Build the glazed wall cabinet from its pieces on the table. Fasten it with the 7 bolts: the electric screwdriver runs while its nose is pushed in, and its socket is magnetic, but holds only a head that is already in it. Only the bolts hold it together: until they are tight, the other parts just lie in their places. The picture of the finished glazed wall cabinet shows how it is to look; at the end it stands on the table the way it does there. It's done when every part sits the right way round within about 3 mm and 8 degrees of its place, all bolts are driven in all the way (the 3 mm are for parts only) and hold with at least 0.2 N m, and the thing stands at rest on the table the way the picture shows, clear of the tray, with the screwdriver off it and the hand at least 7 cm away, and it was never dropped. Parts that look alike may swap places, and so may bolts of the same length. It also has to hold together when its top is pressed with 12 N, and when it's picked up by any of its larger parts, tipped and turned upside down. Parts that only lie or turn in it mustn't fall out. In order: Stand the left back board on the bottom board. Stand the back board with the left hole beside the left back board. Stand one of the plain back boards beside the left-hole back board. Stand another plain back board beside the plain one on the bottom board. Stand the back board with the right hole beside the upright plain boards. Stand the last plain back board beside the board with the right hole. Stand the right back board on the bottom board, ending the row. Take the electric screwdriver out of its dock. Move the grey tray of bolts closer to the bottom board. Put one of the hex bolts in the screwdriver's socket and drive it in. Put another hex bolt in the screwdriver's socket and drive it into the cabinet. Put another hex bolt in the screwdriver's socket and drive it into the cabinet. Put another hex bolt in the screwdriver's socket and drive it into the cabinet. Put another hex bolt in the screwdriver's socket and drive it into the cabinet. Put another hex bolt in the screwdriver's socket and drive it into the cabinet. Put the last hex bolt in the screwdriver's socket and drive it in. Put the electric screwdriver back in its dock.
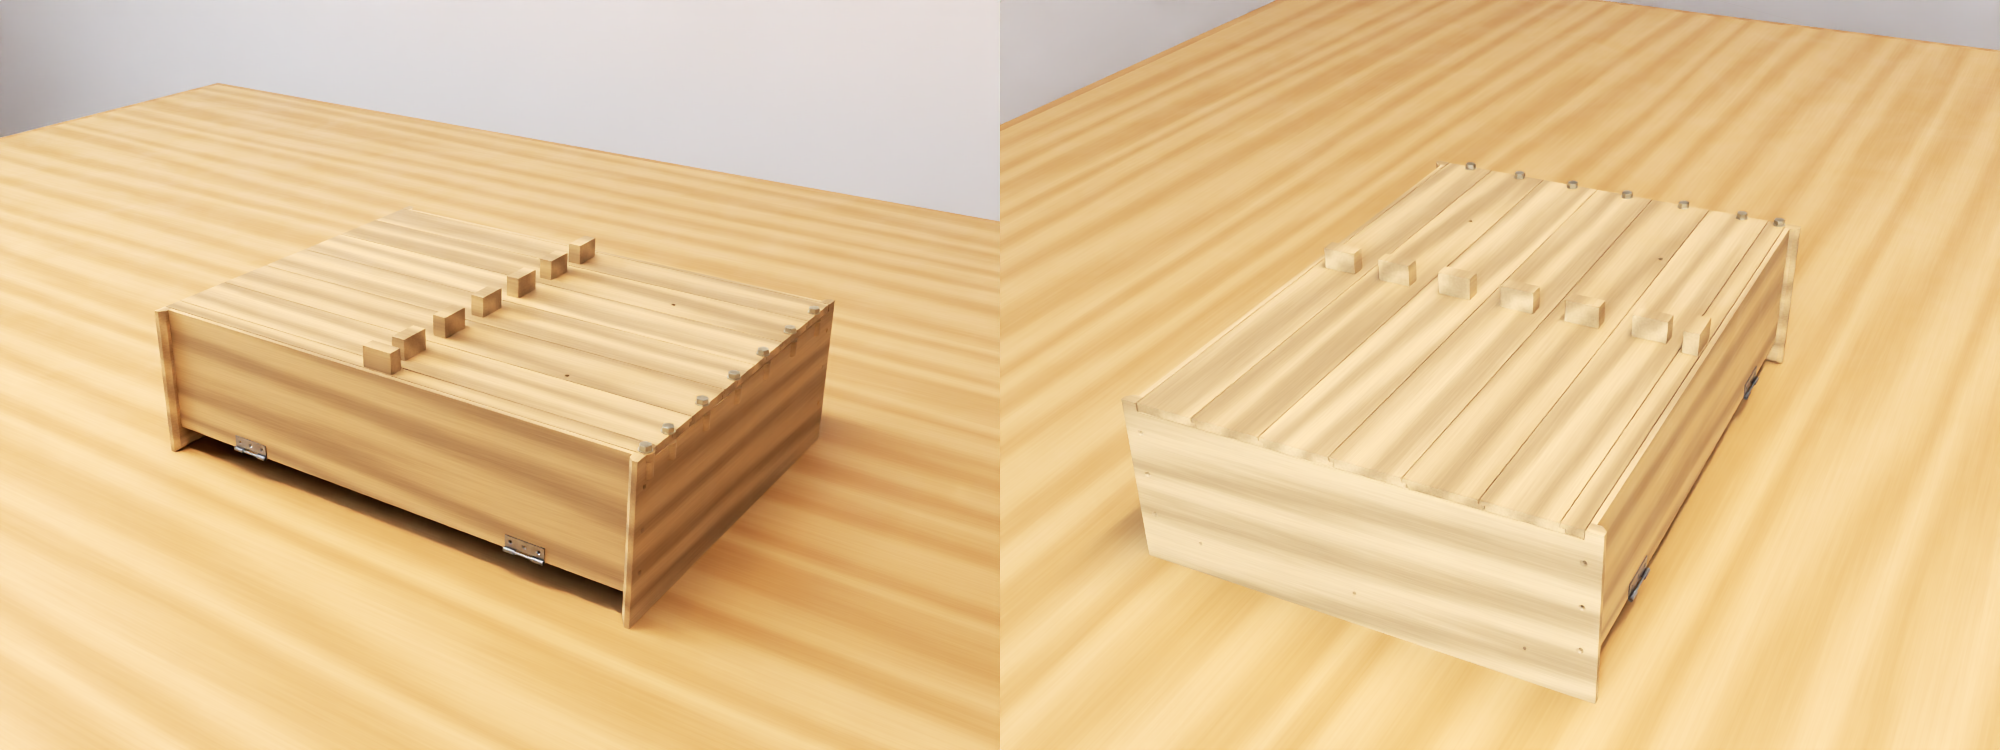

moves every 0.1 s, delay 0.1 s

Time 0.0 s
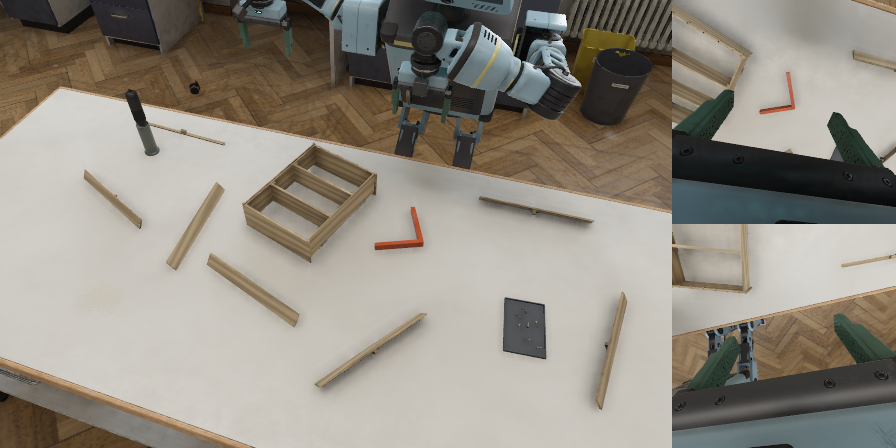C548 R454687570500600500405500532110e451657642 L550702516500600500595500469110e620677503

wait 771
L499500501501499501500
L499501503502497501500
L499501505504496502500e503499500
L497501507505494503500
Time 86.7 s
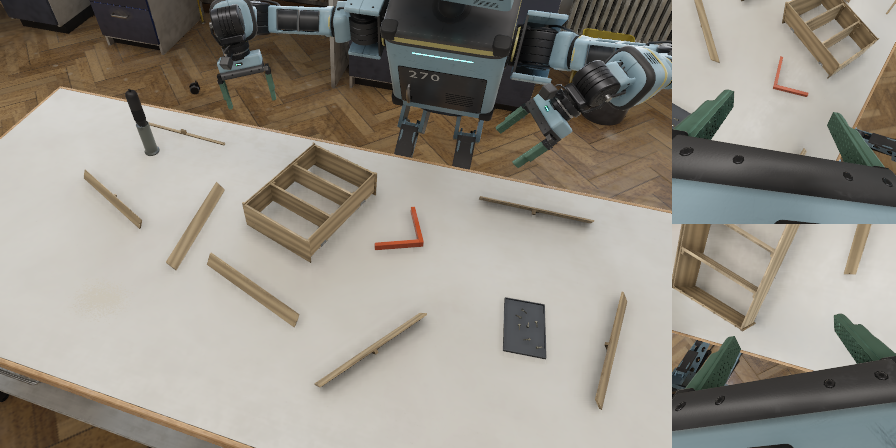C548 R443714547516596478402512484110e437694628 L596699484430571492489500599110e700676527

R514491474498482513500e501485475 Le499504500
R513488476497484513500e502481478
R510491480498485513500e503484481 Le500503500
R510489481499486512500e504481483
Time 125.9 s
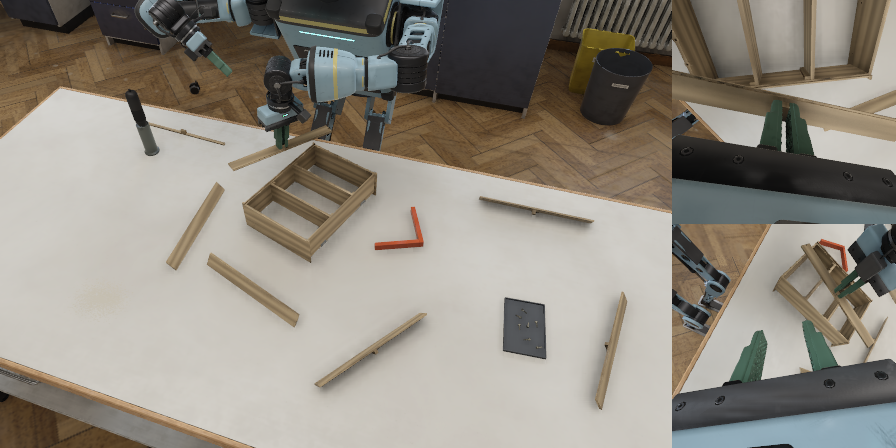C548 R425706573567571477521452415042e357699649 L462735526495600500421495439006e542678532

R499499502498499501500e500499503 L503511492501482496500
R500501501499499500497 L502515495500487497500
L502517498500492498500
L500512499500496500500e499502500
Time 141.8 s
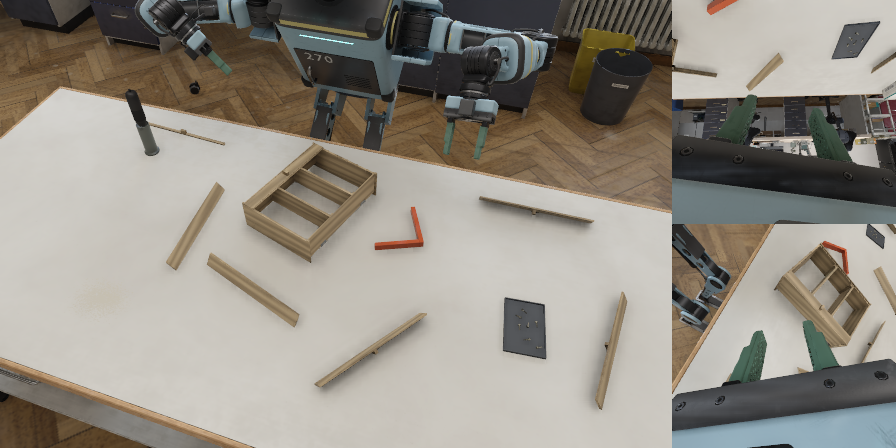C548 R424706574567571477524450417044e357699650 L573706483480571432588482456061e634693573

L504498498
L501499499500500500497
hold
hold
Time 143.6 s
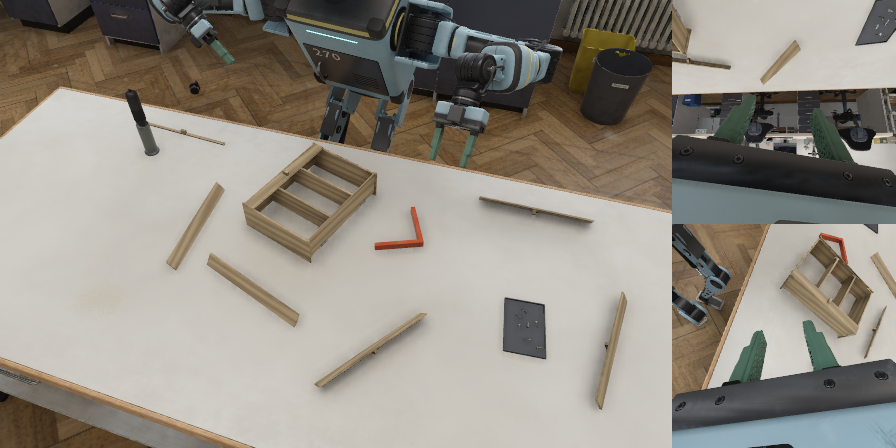C548 R425706590563571467511450414044e370699675 L560705476470570435582484445064e633693558

B482532429
B482531431
B483528437
B486524446
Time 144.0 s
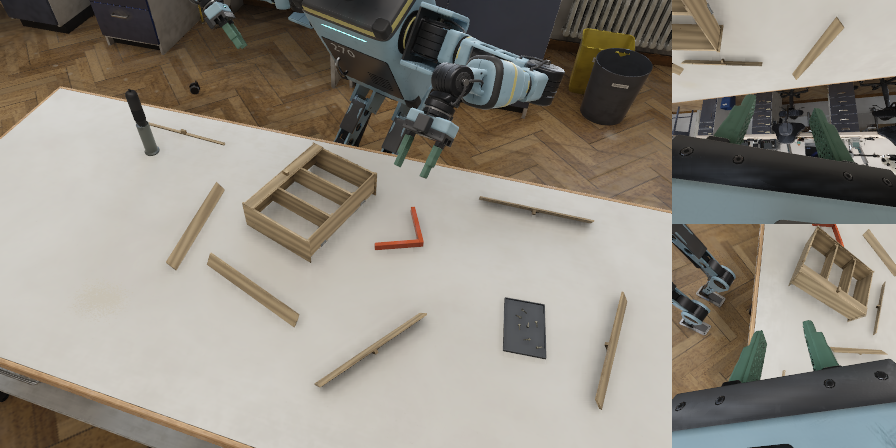C548 R430706611554571454492450414044e395699706 L538706470457570443568484428064e626693535

B489519458
B492513472
B496506486
hold
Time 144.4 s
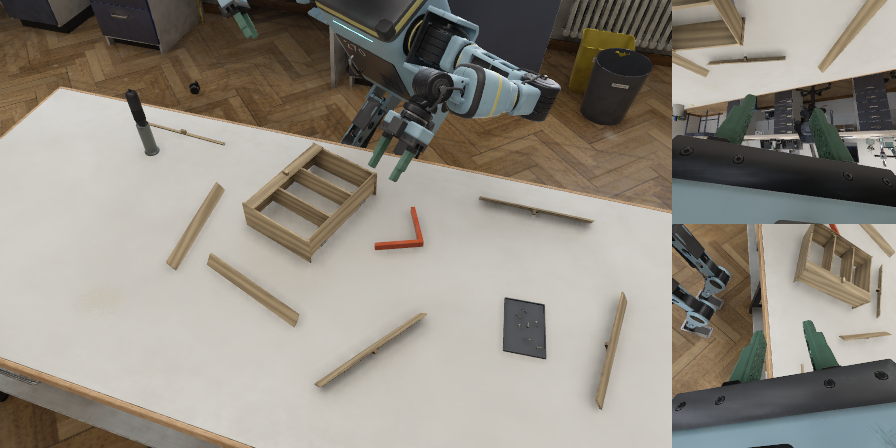C548 R436706623547571447480450416044e414699722 L524706469449570450558484420064e620693522

hold
hold
hold
hold
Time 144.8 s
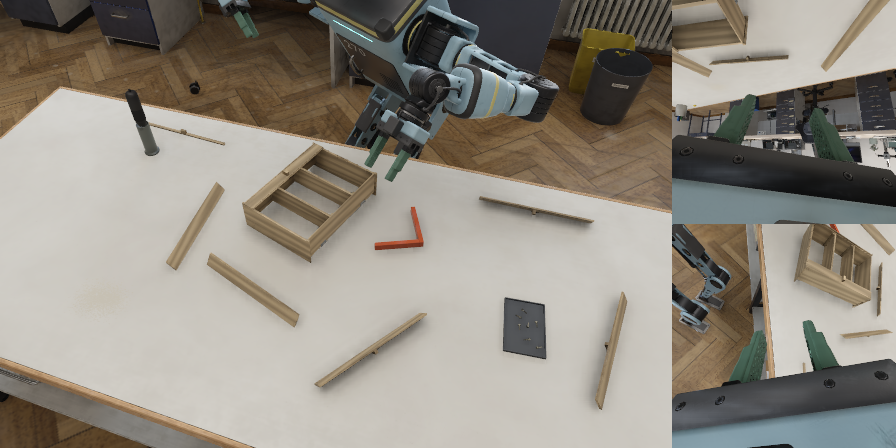C548 R435706623547571447480450416044e414699723 L522706470449570450557484420064e619694521

hold
hold
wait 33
L502502496
L507505488
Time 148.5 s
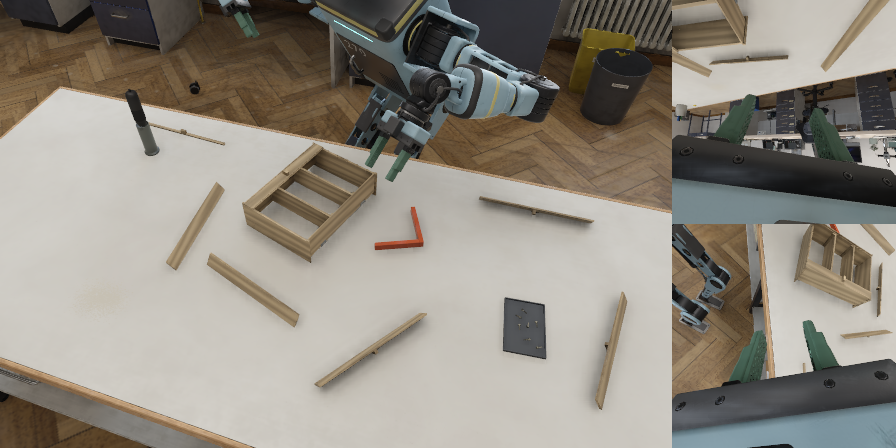C548 R436706623547571447480450416044e414699723 L523706470449570450557484420064e619694521

L514510479
L520516470
L523521466
L523525466
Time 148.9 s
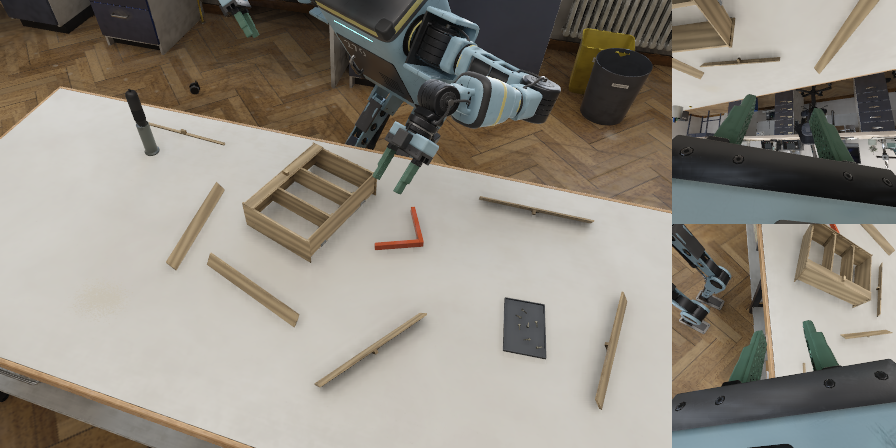C548 R436706624547571447480450416044e414699723 L528710461449570450557484420064e621695522

L521529468
L520534469
L519536471
L519537472
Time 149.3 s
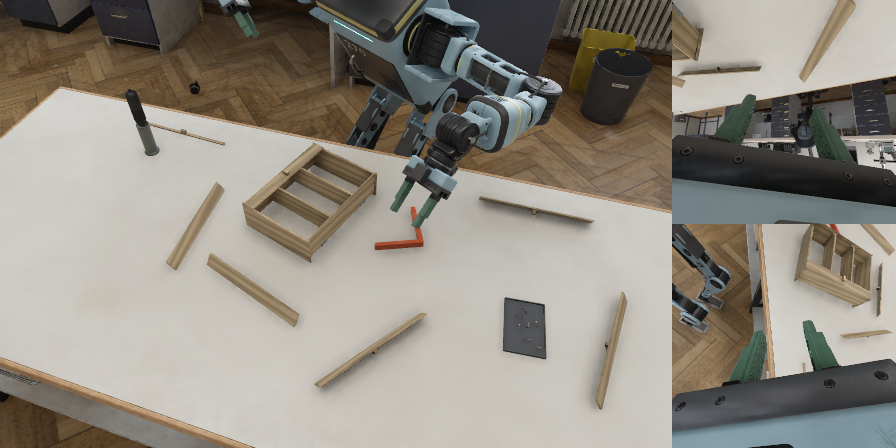C548 R436706624547571447480450416044e414699723 L538723447449570450557484419064e623698524

L518537472
L517539472
L516539474
L514540477
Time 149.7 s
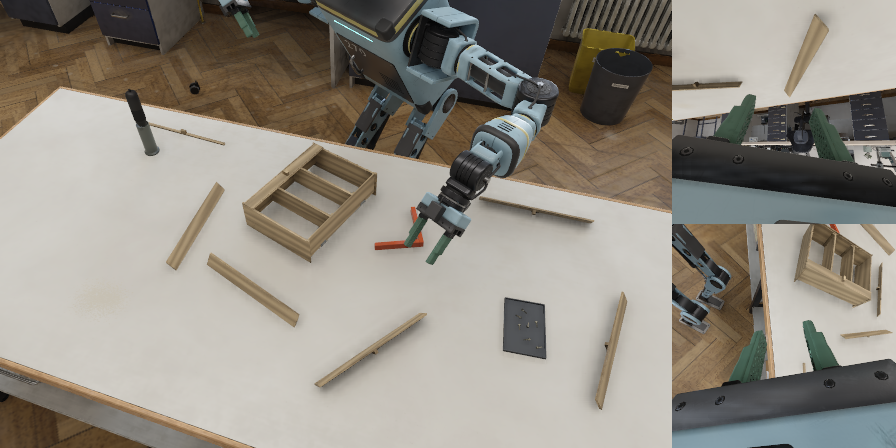C548 R436706624547571447480450416044e414699723 L546739434449570450557484419064e621698522

L512537481
L510530484
L509523488
L507516492e491499495
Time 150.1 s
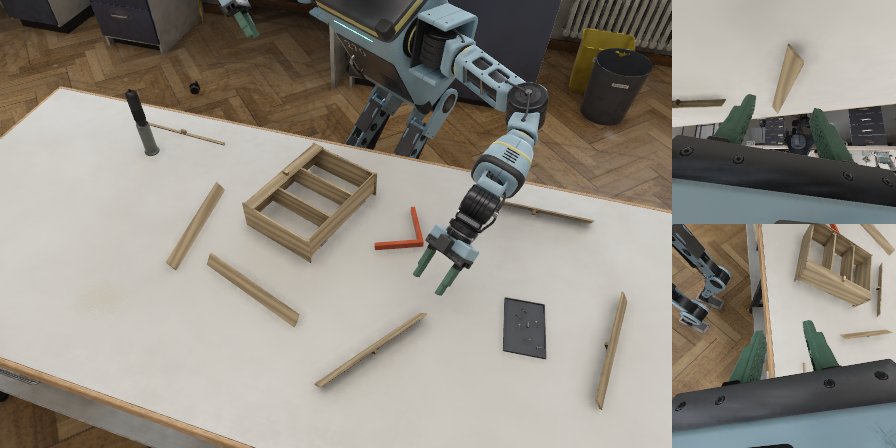C548 R436706623547571447480450416044e414699723 L551755425449570450557484419064e616699519

Re500500500 L504511494
L502508496e495500497
L501506499
hold
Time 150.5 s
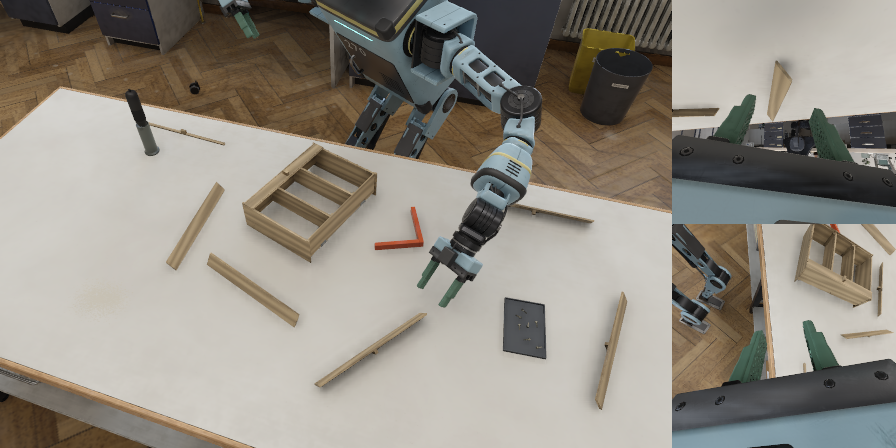C548 R436707624547571447480451415044e415699723 L553761423449570450557484419064e612700517

hold
L500500500
hold
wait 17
L499502499500500500492
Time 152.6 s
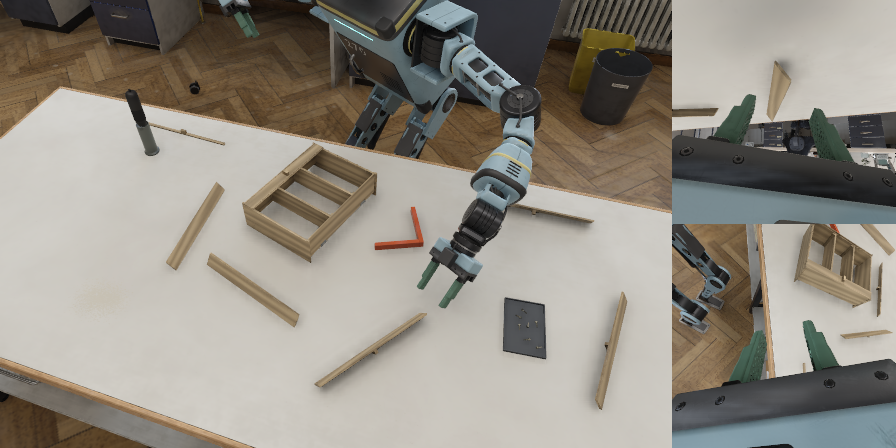C548 R436706623547571447480450416044e415699723 L553761422449570450557484419064e612700517

L495506496
L491511493500500500485
L488516489
L487518488500500500492
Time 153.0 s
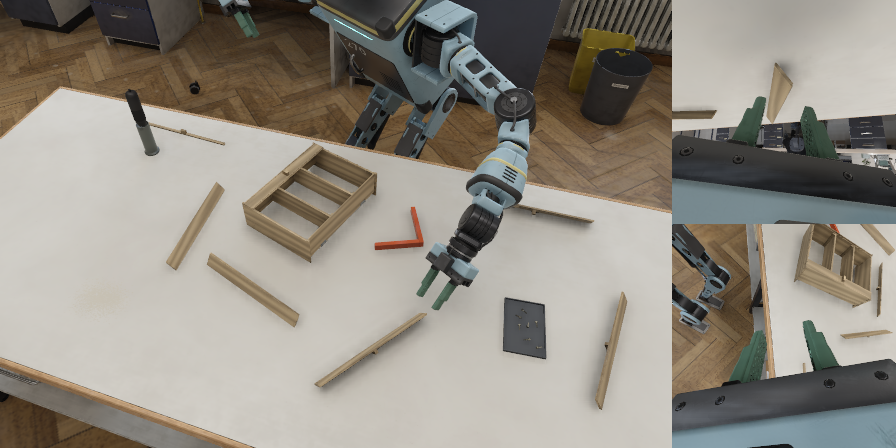C548 R436706624547571447480450416044e415699723 L551765420449570450557484419040e609701515

L487517489
L489513490
L491511492
L493510494
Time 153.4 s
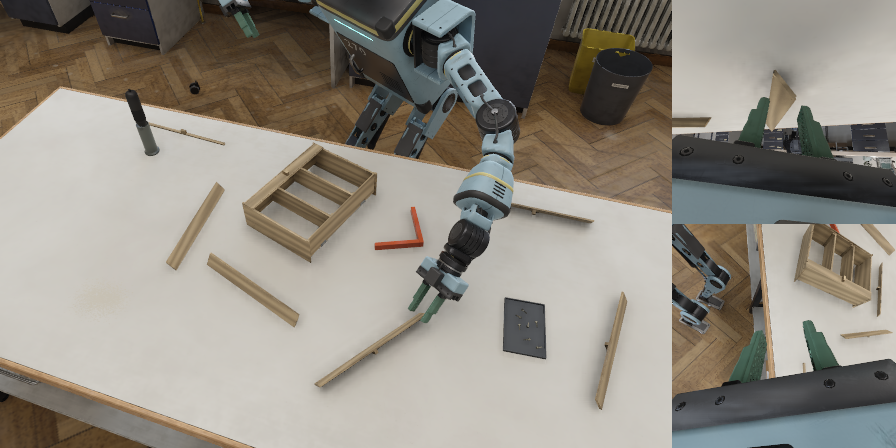C548 R436706623547571447480450416044e415699723 L545771415449570450557484419034e599705511

L495507496
L498504497
L499501498
L499501499
